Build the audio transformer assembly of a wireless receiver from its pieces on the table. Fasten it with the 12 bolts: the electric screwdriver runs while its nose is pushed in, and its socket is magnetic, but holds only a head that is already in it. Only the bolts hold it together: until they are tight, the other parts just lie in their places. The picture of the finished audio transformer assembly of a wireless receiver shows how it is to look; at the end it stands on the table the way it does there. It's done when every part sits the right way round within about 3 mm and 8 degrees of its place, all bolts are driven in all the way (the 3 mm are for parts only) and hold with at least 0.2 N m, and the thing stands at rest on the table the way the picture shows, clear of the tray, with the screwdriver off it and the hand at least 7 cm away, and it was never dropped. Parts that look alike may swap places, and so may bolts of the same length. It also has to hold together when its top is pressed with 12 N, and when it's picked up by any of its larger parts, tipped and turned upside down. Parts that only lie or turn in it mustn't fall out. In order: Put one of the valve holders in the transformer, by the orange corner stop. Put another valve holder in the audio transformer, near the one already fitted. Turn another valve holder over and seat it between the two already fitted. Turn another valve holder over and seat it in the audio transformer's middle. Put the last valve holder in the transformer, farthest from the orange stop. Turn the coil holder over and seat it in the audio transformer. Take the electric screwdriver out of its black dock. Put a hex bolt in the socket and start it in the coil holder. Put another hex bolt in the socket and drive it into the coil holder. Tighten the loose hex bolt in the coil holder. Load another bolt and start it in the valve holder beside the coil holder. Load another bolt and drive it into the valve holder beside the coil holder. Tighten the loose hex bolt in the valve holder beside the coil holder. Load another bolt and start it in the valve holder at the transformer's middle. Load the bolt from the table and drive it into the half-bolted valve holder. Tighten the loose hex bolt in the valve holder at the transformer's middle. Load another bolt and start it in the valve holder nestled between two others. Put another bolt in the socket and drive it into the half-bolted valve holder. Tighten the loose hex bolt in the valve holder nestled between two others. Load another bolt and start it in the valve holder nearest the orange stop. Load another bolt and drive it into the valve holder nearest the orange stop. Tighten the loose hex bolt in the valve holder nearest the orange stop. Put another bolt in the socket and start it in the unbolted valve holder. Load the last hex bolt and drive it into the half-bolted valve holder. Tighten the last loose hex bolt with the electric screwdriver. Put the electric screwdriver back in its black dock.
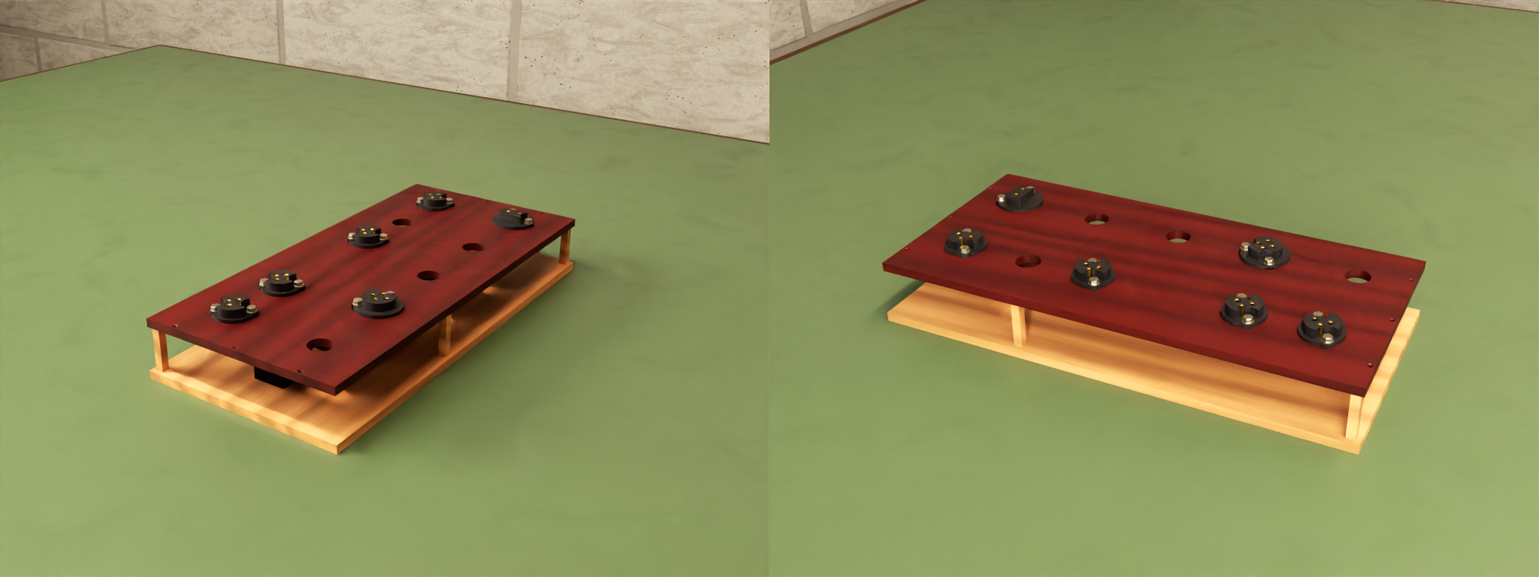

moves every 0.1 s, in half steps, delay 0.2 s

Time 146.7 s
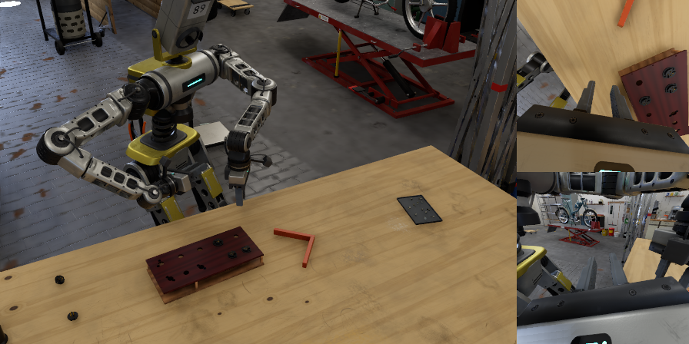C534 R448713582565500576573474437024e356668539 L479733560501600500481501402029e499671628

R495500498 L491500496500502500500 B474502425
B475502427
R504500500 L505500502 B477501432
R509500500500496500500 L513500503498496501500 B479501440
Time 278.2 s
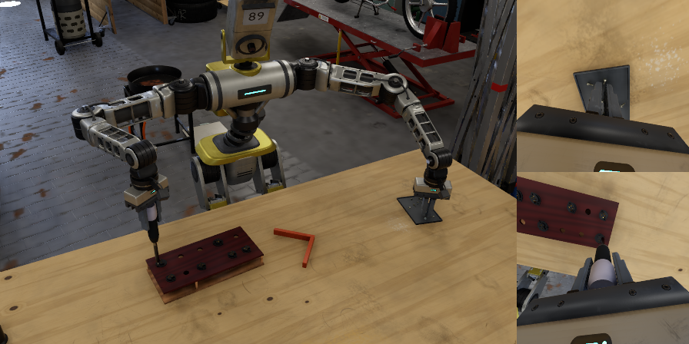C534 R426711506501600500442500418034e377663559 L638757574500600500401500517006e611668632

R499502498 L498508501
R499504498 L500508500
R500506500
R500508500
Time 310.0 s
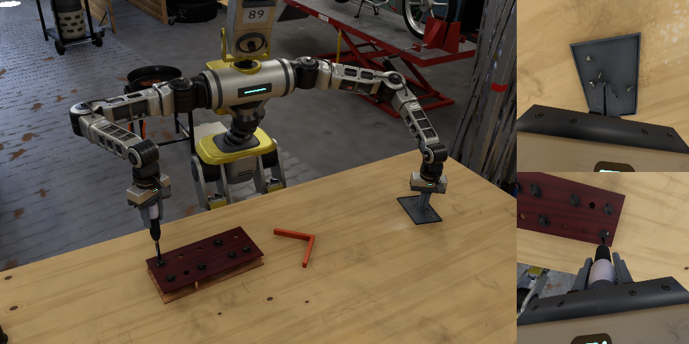C534 R426714511500600500442500418034e375662562 L639759586500600500402500517001e612671644

R501514502 L496480500
R500516500 L491468496499502503500
R500514500 L478460487497504508500
R500512500 L460460478495508512500
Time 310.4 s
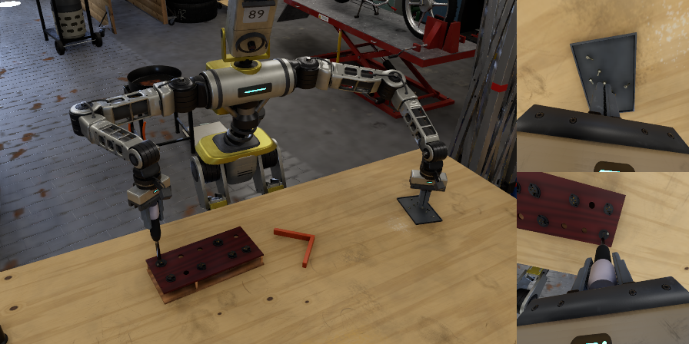C534 R426715511500600500442500418034e375662562 L638756586500600500402500518002e612670645

R502514499 L439466468492514515500
L423474463488518521500
L411482457486520525500
R500514500 L403488455483520529500
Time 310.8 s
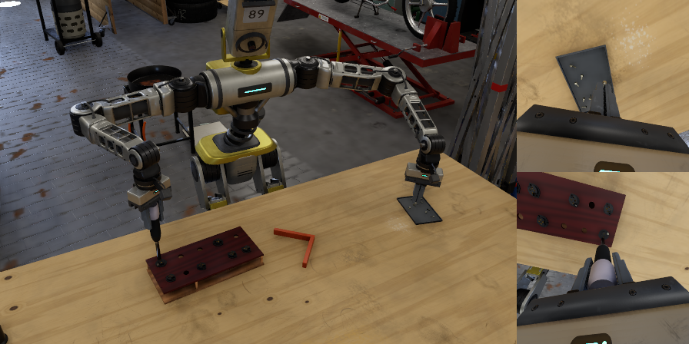C534 R426715511500600500442500418034e375662562 L628748580490599495404491526002e613668647

L402494455480522528500
R498514501 L402496455479522526500
L399494455479520526500e496510484
L397492455478520527500
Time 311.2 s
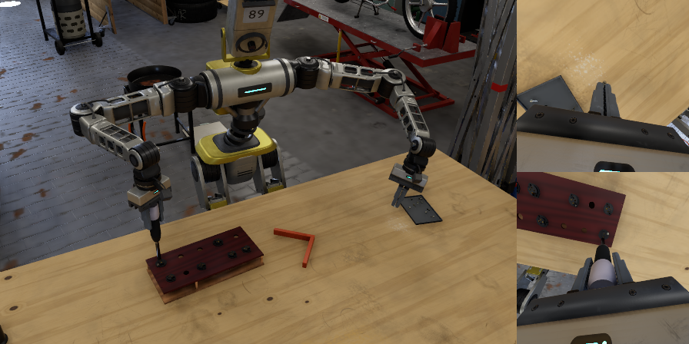C534 R426715511500600500442500418034e375662562 L607746571469594486412478543002e612670646

L399492455475520526500
L401492454475518526500
L402488453474518524500
L401486454473516522500
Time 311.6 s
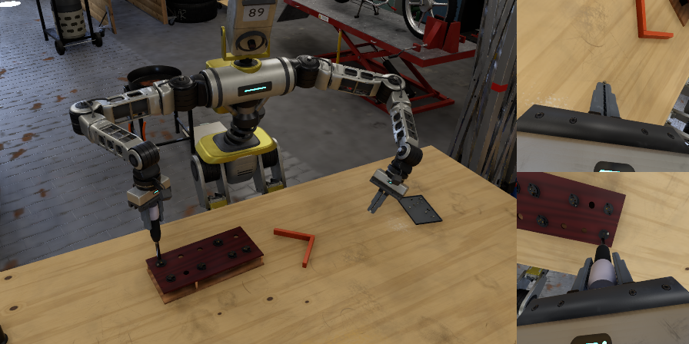C534 R426715511500600500442500418034e375661562 L585744561449583476425471560002e611673642

L397484455473516522500e490526471
R497512499 L393484457471516523500
L394484455471514523500
L400488452471512522500
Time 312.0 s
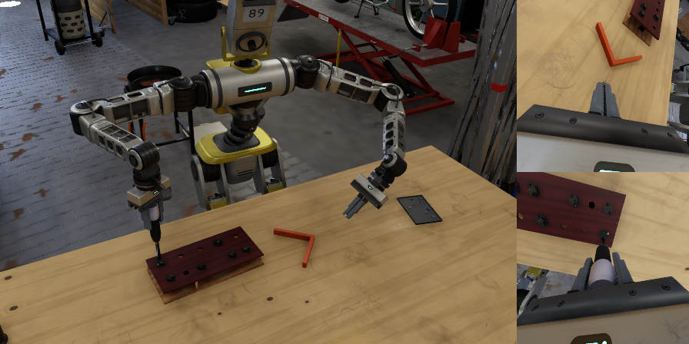C534 R426715511500600500442500418034e375661562 L563741551432567469439473574002e609679636

R500514500 L403490450468510521500
L405490454468510521500
L405488454468510521500
L406488455470508520500
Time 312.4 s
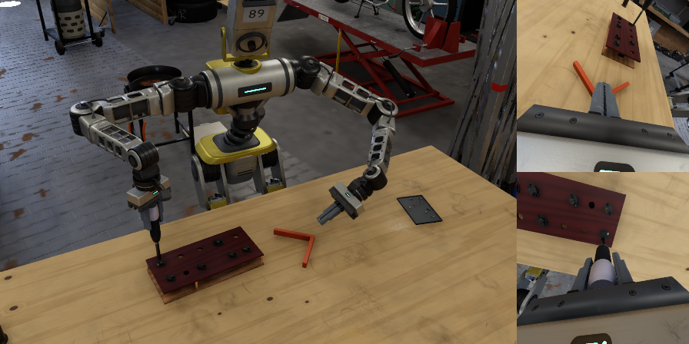C534 R426716511500600500442500418034e375661562 L541738541420547463450482585002e604689629

L418490461473506518500e453550465
L434492466477504516500
L453494474483502511500
L470496484489500505500
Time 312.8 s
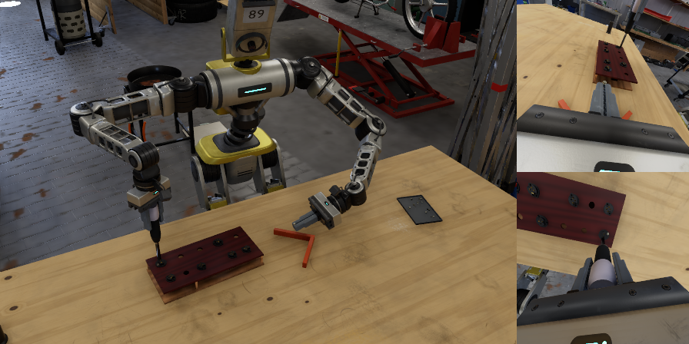C534 R426716511500600500442500418034e375662562 L522736532412526460457495590002e594702621

L485496492495500503500
R500514500
L499500498
hold
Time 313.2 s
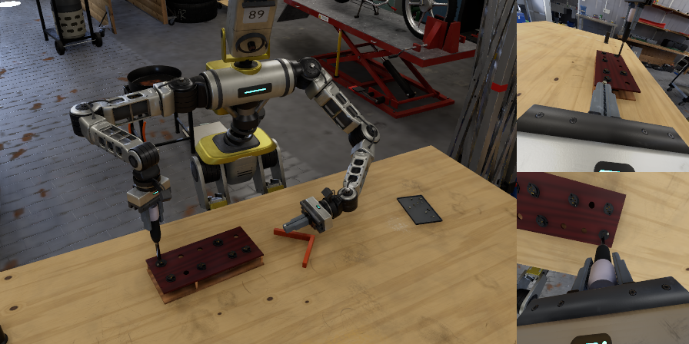C534 R426716511500600500442500418034e375662562 L516735529411519459458500591002e588707618

hold
hold
hold
hold
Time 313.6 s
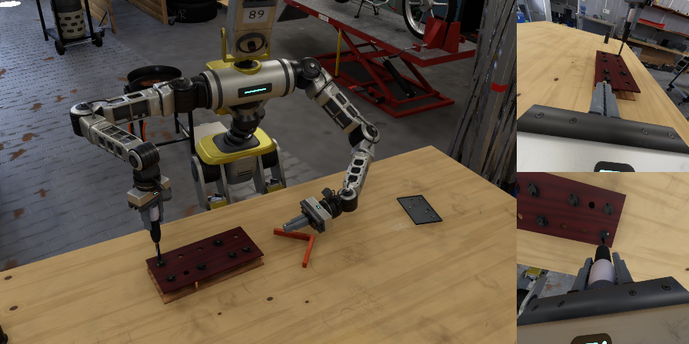C534 R426716511500600500443500418034e375662562 L516735529411519459458500591002e588707618

hold
hold
R500506500499498498500
R500500500499496498500
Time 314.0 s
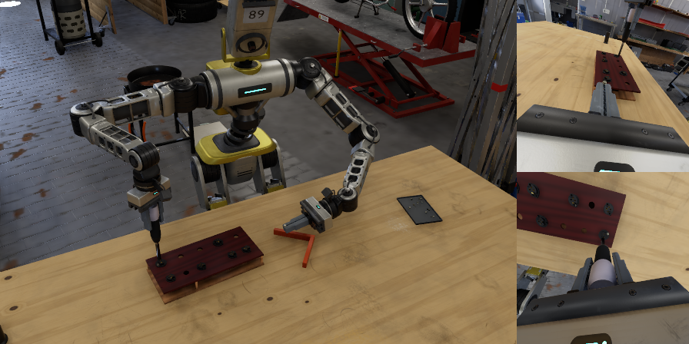C534 R426716511500600500442500418034e375662562 L516735529411519459458500591002e588707618

R500494500500494500500
R500492500500490500500
R500488500
R502480499
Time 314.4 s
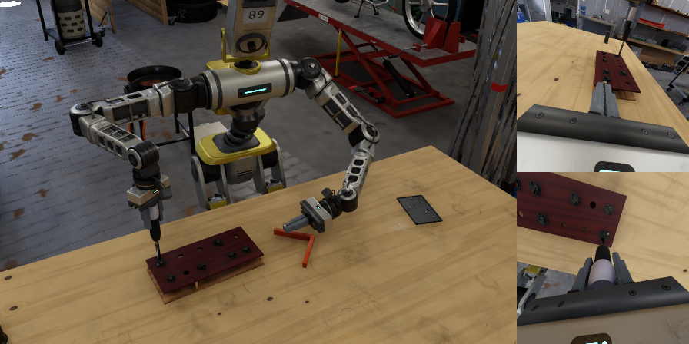C534 R426715511500600500445500416034e375662562 L516735529411519459458500591002e588707618

R502474499
R500476500
R498484492500502500500
R499492480500506500500
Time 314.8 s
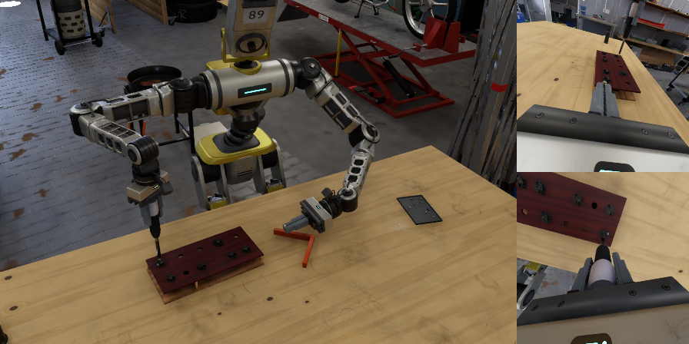C534 R426711511501600500447500415034e375662562 L516735529411519459458500591002e588707618

R502502477500508500500
R501510479500508500500
R500512487
R501506493
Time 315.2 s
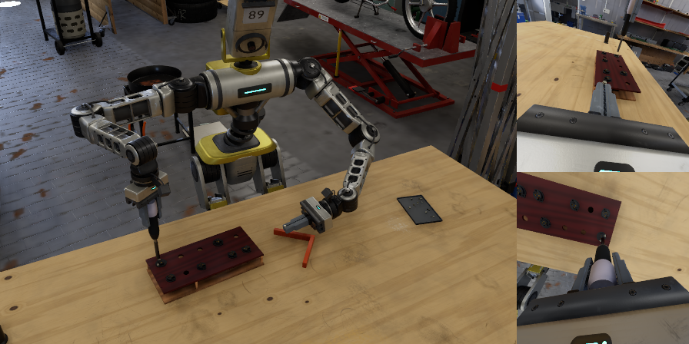C534 R426710507501600500444500417034e377662560 L516735529411519459458500591002e588707618

hold
hold
R500500500
hold
R500498500
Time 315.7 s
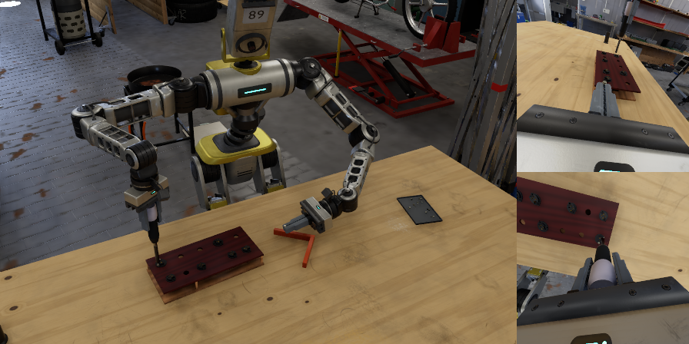C534 R426712505501600500443500418034e378662559 L516735529411519459458500591002e588707618

hold
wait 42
R500500500
R498506501
R497508499
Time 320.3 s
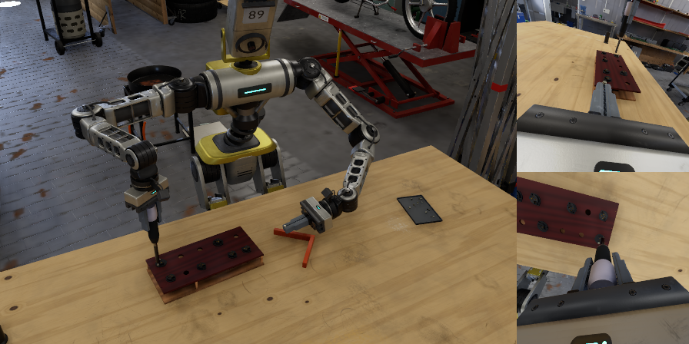C534 R426712505501600500443500418034e378662559 L516735529411519459458500591002e588707618

R498508501
R500508500
R500510500
R500514500
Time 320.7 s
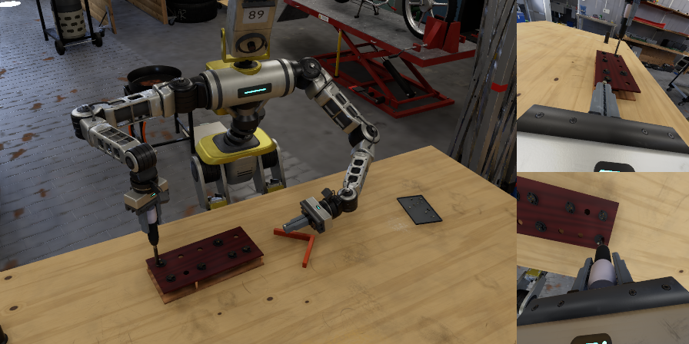C534 R426714505501600500443500418034e377662559 L516735529411519459458500591002e588707618

R500518500
R500516500
hold
hold
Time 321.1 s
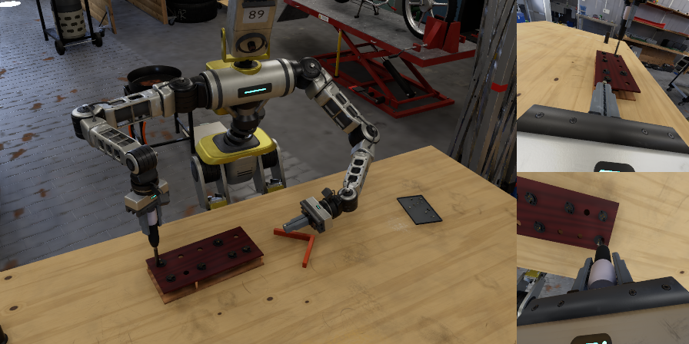C534 R426715505501600500443500418034e377662559 L516735529411519459458500591002e588707618

R498510501
hold
hold
R500510500
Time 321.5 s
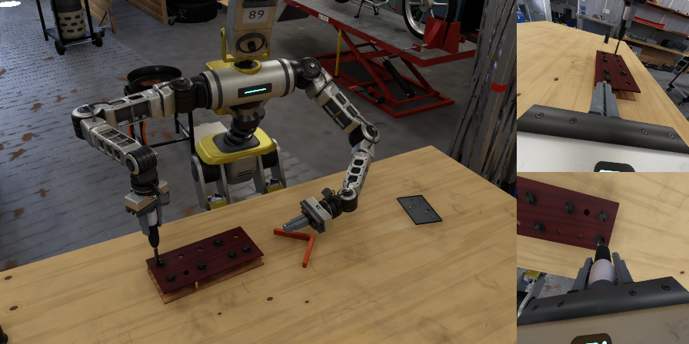C534 R426715505501600500443500418034e377662559 L516735529411519459458500591002e588707618

hold
R500512500
hold
hold
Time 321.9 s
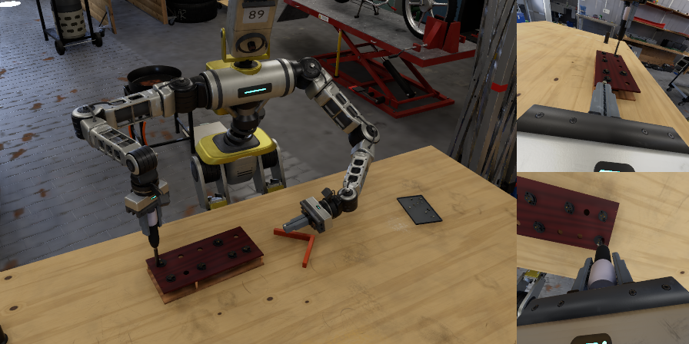C534 R426715505501600500443500418034e377663559 L516735529411519459458500591002e588707618

hold
hold
R498510501
hold
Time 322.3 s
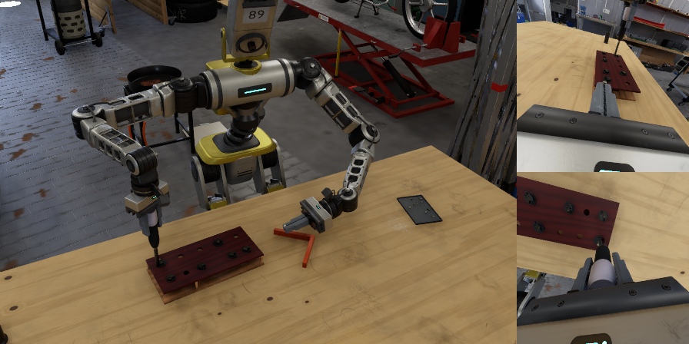C534 R426716505501600500443500418034e378663559 L516735529411519459458500591002e588707618

hold
R498510501
hold
hold
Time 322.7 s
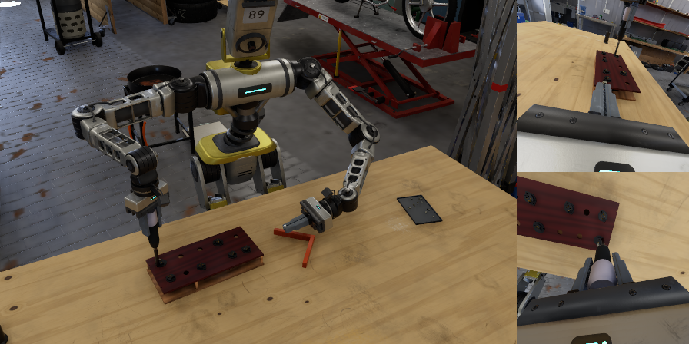C534 R426716505501600500443500418034e377663559 L516735529411519459458500591002e588707618

hold
hold
hold
R498512501
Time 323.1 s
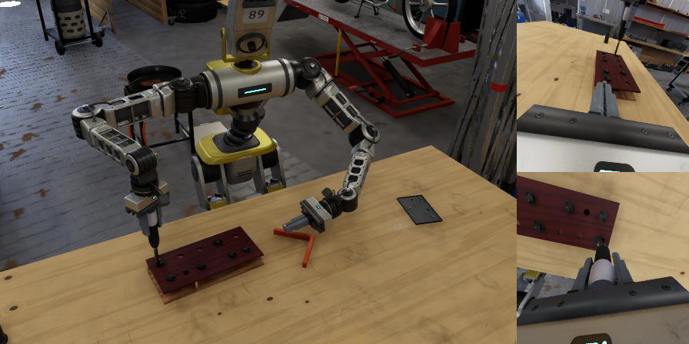C534 R426716505501600500443500418034e377663559 L516735529411519459458500591002e588707618

hold
hold
hold
R500514500
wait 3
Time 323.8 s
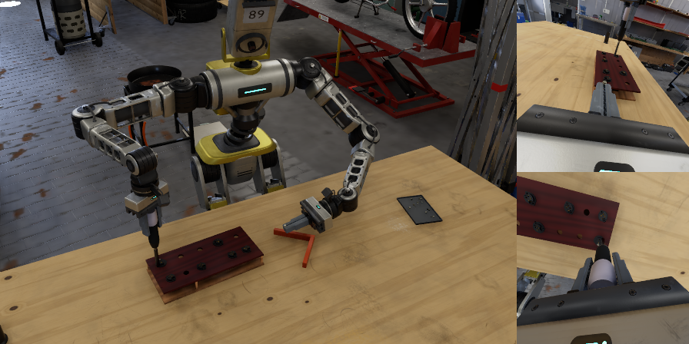C534 R426716505501600500443500418034e377663559 L516735529411519459458500591002e588707618

hold
hold
hold
hold
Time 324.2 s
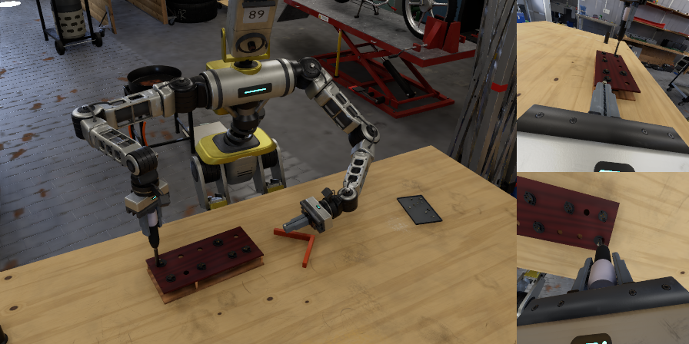C534 R426716505500600500443500418034e377663559 L516735529411519459458500591002e588707618

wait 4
R498510501
R498502501500498500500
R498496501500494500500
R498492501500490500500
R499490503500492500500
R501484502
R501478502
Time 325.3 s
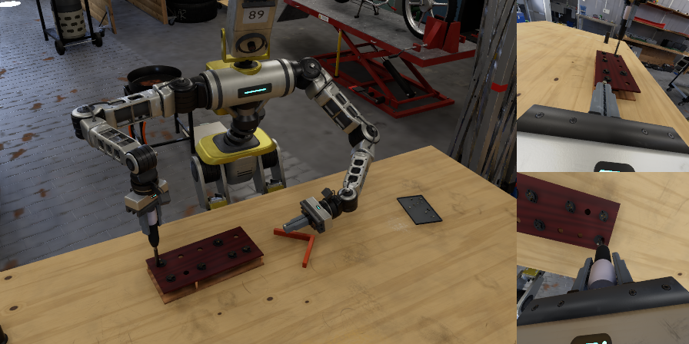C534 R426715505501600500445500416034e377662559 L516735529411519459458500591002e588707618

R502478499
R499478498
R499476498500504500500
R502480499500508500500
